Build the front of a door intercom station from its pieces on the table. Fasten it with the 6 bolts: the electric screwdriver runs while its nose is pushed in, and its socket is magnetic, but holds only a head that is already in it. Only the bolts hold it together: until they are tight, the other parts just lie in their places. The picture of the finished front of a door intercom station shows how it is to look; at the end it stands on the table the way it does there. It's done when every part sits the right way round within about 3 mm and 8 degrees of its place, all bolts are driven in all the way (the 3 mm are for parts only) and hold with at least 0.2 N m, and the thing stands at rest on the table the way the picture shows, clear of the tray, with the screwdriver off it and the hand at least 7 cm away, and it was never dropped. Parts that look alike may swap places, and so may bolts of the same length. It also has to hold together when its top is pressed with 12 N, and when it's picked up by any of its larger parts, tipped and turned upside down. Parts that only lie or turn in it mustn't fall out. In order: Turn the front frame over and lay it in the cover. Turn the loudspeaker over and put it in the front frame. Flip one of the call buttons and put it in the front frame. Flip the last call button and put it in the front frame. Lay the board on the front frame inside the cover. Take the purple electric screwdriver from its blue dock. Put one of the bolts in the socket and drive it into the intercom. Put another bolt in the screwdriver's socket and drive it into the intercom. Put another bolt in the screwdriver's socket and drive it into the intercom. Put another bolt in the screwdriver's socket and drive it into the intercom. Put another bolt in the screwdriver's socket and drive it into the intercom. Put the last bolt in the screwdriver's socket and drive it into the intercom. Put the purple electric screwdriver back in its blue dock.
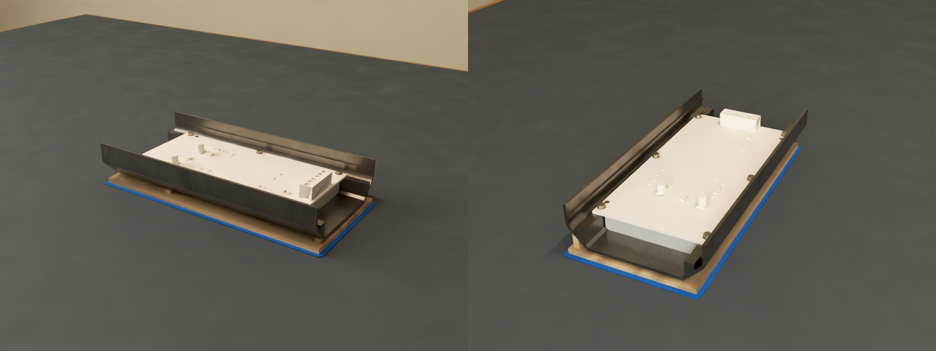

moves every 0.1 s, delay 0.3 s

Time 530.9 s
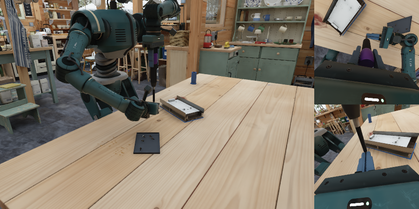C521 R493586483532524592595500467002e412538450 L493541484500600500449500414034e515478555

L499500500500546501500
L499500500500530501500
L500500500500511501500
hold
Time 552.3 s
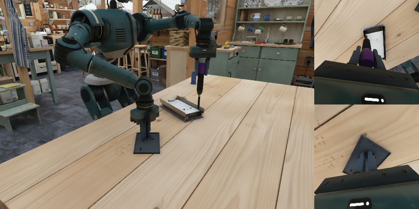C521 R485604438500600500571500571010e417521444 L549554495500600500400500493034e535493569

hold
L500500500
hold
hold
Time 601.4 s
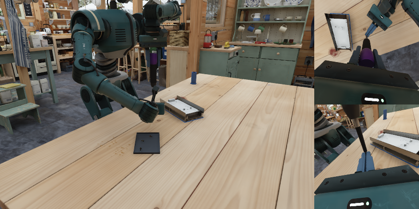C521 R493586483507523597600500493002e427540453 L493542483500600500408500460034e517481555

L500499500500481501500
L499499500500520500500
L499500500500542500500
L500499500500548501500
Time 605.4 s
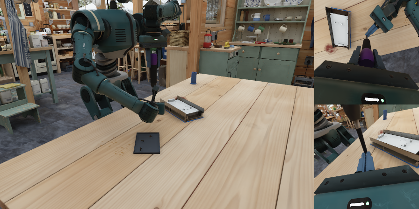C521 R493586483507523597600500493002e427540453 L493542484500600499412500452034e517480555

L500500500
hold
hold
hold
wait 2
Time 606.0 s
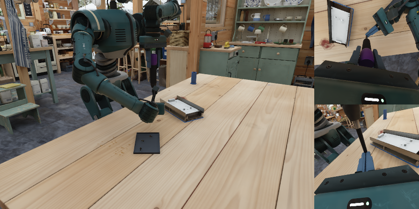C521 R493586483507524597600500493001e427540453 L493542484500600500417500445034e517480555

hold
hold
R500500500500500500515
R500500500500500500513
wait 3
L500496500
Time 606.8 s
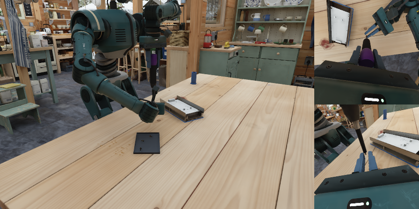C521 R493586483507524597600500493015e427540453 L493543484500600500417500445034e517480555

L500493501
L502490502
R500500499 L504489504500501500500
R500499494499499499500 L508490511500503500500
R499499488498498498500 L512492519500505500500
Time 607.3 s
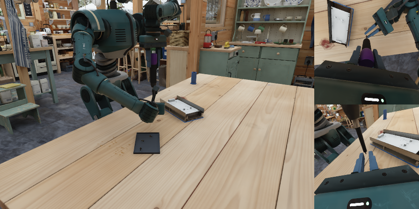C521 R493586483507524597600500493014e427540453 L493541484500600500417500445034e517480555

R498499484495495497500 L518496527500508500500
R497500481490492495497 L522501533500510500500
R498502478485488491507 L525505537501511501500
R498505477482484489500 L525507539501511501500
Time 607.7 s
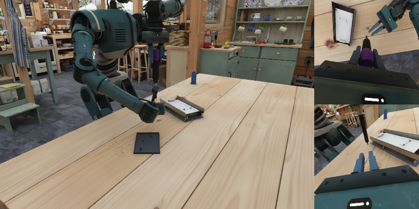C521 R493586480506525597600498494014e428539453 L496538488500600499414500448034e521477560

R498506477480482488500 L525508540500511500500e525499538
R497507478479482487500 L525507540500511500500
R497507477479482487500 L526506539501511500500
R498507476479481487503 L526507538501511500500
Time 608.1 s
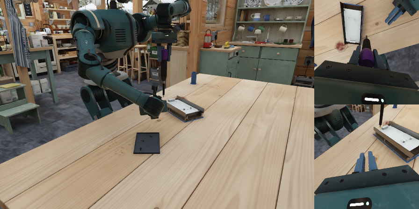C521 R492587471494544590598487513011e433534452 L507540504500600499407499463034e534477574

R500506475478481487500 L525508536500511500500
R501505476478482487495 L522508533500510500500
R501505475478482487500 L518510527501508500500
R502505474479481487500 L513512520501505500500
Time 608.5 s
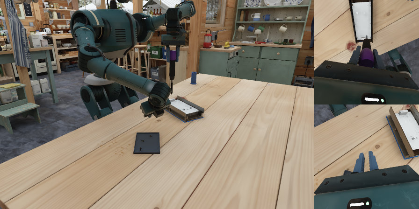C521 R491590461483572568586477546014e434527450 L518543522500600499402500479034e543478592

R502505474479481487500 L508512512500503500500
R502505476479482487500 L503511507500502500500
R502506479482485488500 L501508502
R502508483486488491500 L500504499
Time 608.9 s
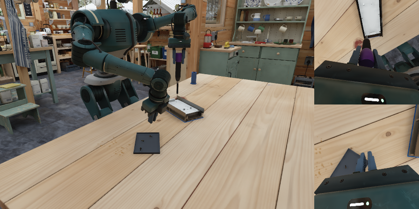C521 R492592450485592536564482574009e430522447 L526548534500600499400500491034e547482605

R502510488490491494500
R501511492493494496500
R500509496 L500499500
R500506499499499499500e501499500
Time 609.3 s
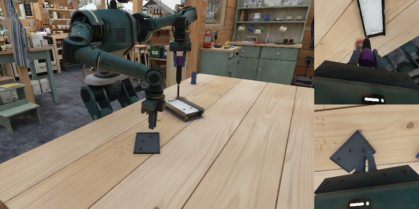C521 R493595441497600507542495590009e423520445 L527552535500600500400500493034e548484607

R500503500
hold
hold
hold
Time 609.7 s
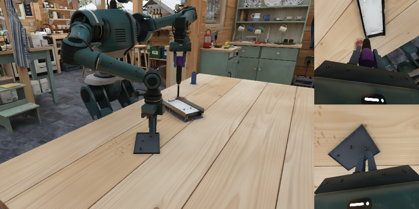C521 R493599439500600500537500593009e423520445 L527552535500600499400500493034e548484606

hold
hold
hold
hold
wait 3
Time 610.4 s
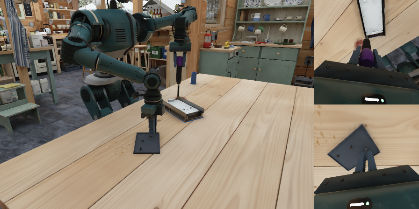C521 R493599439500600500537500593009e422520445 L527552535500600500400500493034e548484606

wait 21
R500501500
R501502500500501500500 L500499499
R501504500 L500500498
R500506500 L500501498
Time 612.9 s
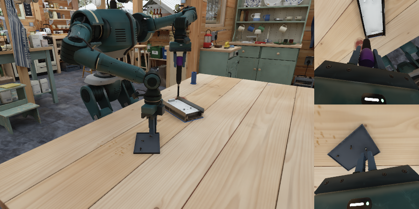C521 R493599439500600500537500593009e422520445 L527552535500600499400500493034e548484606

R500508500500501500500 L500502497
R500508500 L500502497
R500507499 L500502498
R500506499 L500502499
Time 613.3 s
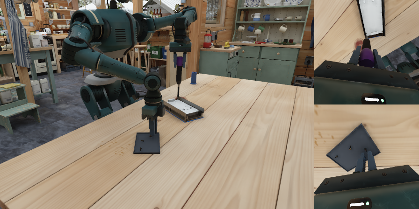C521 R493601439500600500538500593009e423521445 L527553535500600500400500493034e548484606

R500504500 L499501500
R500502500 L499500500
R500501500
R500501500500500500491
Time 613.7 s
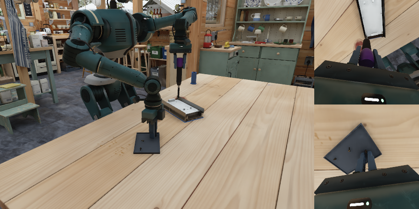C521 R493604439500600500539500592009e424522445 L527554534500600500400500493034e548485605

L500500500
hold
hold
hold
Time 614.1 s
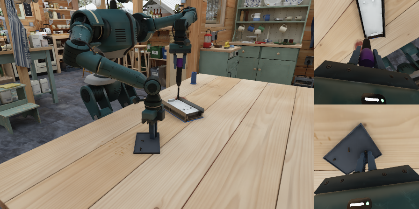C521 R493604439501600500538499592005e424522446 L527554534500600499400500493034e548485605

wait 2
L500500500
hold
L500500500
L500500500e499497499
hold
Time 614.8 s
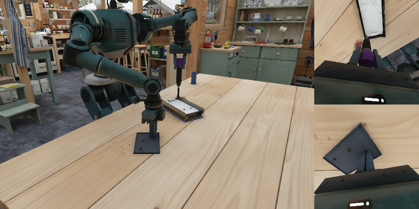C521 R493604439501600500539499592002e424522446 L527555534500600499400500493034e548485605

L500500500
hold
hold
hold
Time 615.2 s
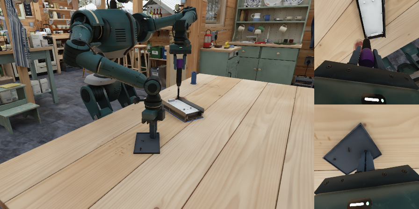C521 R493604439501600500539499592002e424522446 L527555534500600499400500493034e548484604

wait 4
R499499500
R499496501 L500500500
R500492503501502501500 L500502500
R500489505503503502500 L500503500
R500488509507506503500 L500503500
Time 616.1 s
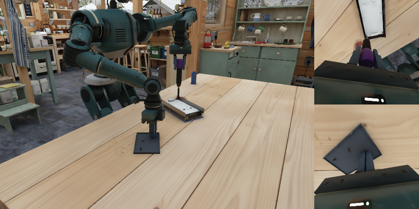C521 R493604439500600500539500592002e424522446 L527556534500600499400500493034e548485605

R499488514511510505500 L499504500
R498490519515515507500 L500506500
R498492523518518509500 L500506501
R499494525519519511500 L500506501
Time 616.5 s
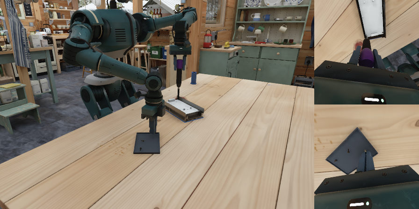C521 R493599442497600508546494589002e424521445 L527556534500600499400500493034e548485604

R501493527520519511500
R500494528520519511500 L500506500
R500494527521518512500
R501494527521518512500
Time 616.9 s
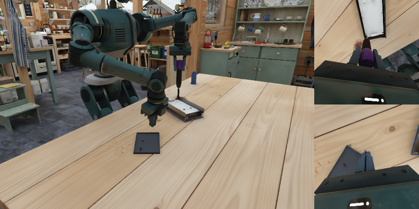C521 R492596452489593536569481570002e428523447 L527557534500600499400500493034e548486604

R501494527521517512500
R500493527522517512500 L501506501
R501492527522517512500
R501491526522516512500
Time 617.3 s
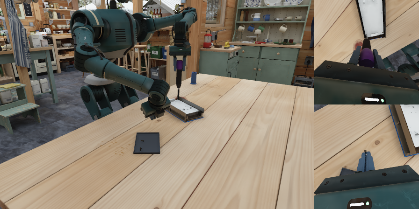C521 R493593464488574566589478540002e432528449 L527557534500600500400500493034e548486604

R502491525522515512500
R502492522520513511500
R502493518517511509500
R502495513512508506500
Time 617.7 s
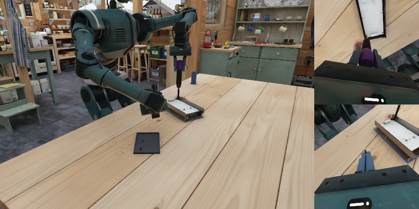C521 R493589475496547588599487511002e431534452 L527558534500600499400500493034e548486604

R501496509508505503500
R500498504504503502500
R500500501
hold
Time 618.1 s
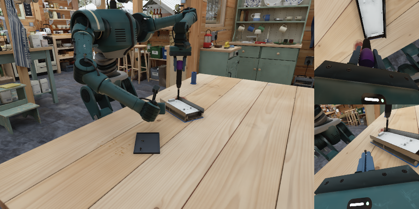C521 R493587482506526596600499494002e428540454 L527558534500600499400500493034e548486604

hold
hold
hold
hold
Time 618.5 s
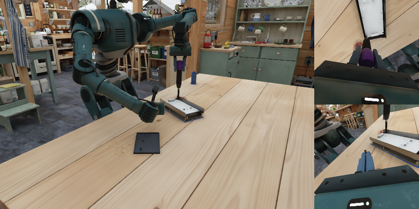C521 R493587483507524597600500492002e426541454 L527558534500600499400500493034e548486604

hold
hold
hold
hold
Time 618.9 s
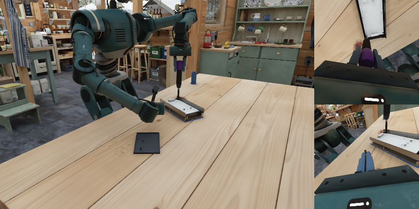C521 R493587483507524597600500492002e426541454 L527558534500600499400500493034e548486604

hold
hold
hold
hold
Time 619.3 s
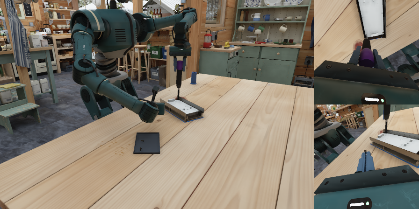C521 R493587483507524597600500493002e426541454 L527558534500600499400500493034e548486604

hold
hold
hold
hold
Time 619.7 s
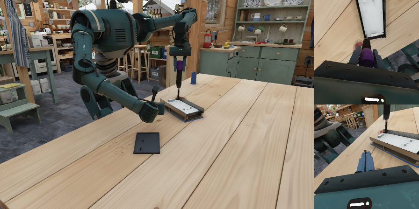C521 R493587483507524597600500493002e426541454 L527558534500600499400500493034e548486604

hold
hold
hold
hold
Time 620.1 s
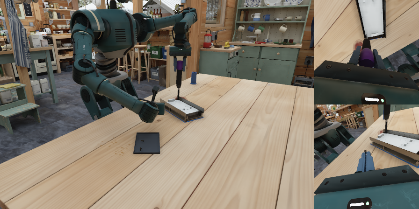C521 R493587483507524597600500493002e426541454 L527558534500600499400500493034e548486604

hold
hold
hold
hold
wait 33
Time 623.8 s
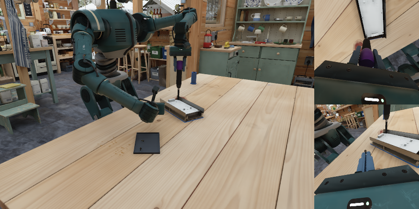C521 R493587483507524597600500493002e426541454 L527558534500600499400500493034e548486604

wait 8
L500503500
L500501500
L500497500
L500493500
L500488499
L498481497
L493480492
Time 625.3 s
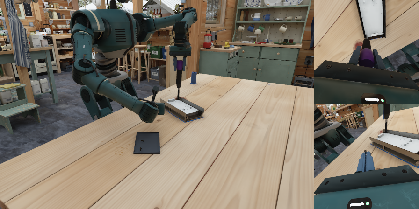C521 R493587483507524597600500493002e426541454 L527557534500600500400500493034e548486604

L489480485500500499500
L484480476500499498500
L479483469500499498500
L475485463499500498500e483488460
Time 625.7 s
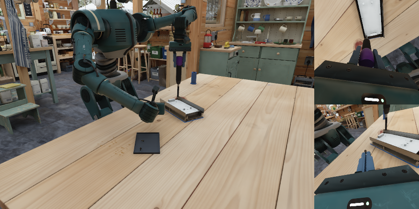C521 R493587483507524597600500493002e426541454 L526551532500600500400500493034e547483603

Re502497499 L472486460499500498500
L471487459
L472488459499500500500
L472489460
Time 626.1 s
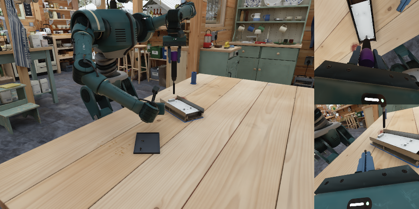C521 R493587483507524597600500493002e426541454 L517543519503600500400503492034e542478589

L472489461499500501500
L473491464500500502500
L477494469500501502500
L483498475500501501500
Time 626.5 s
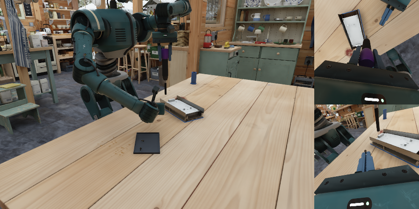C521 R493587483507524597600500493002e427540453 L505538501503600499400503492034e531476571

L489501483500500501500
L494505491
L497506496
L499505499
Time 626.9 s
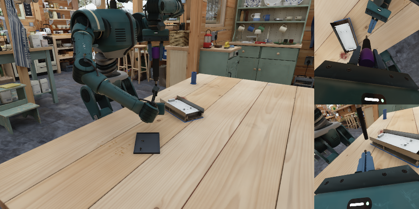C521 R493587483507524597600500493002e427540453 L495536487501600500400501493034e520478558

L500503500
hold
hold
R500499500
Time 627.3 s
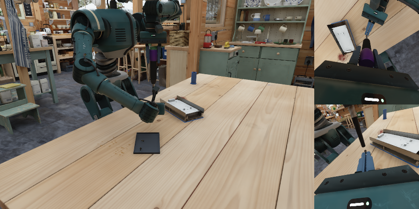C521 R493587483507524597600500493002e427540453 L493538484500600500400500493034e518480555

hold
hold
hold
hold
hold
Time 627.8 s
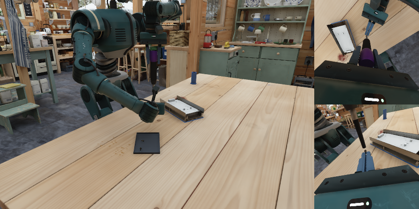C521 R493586483507524597600500493002e427540453 L493539484500600500400500493034e518480555

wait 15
L500501500
L500502499
L500504499
L500503499
L499502500
R500500500 L500501500500491500500
L500500500500472500500
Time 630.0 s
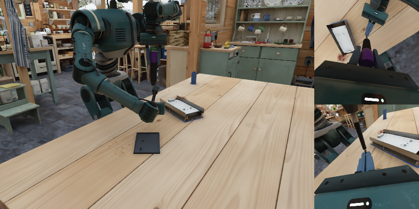C521 R493586483507524597600500493002e427540453 L493540484500600500400500493034e518481555

L501499500500457500500
L501499500500452500500
L500499501500452500500
L500499501500452500500
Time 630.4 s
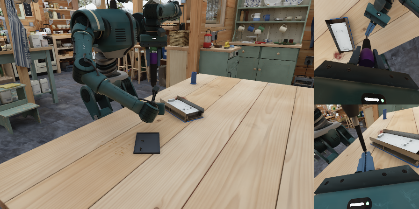C521 R493587483507524597600500492002e427540453 L493541484500600500404500474034e518481555

L500499500500470500500
L500500500500508500500
L499500500500537500500
L499500500500547501500
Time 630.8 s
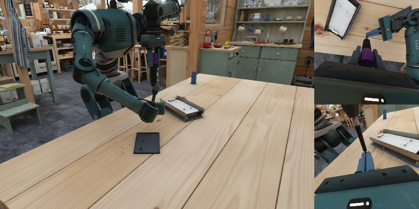C521 R493587483507524597600500493002e427540453 L493541484500600499445500416034e517478555

L499499500500548501500
L499499500500548501500
L499500501500540500500
L499500501500520500500
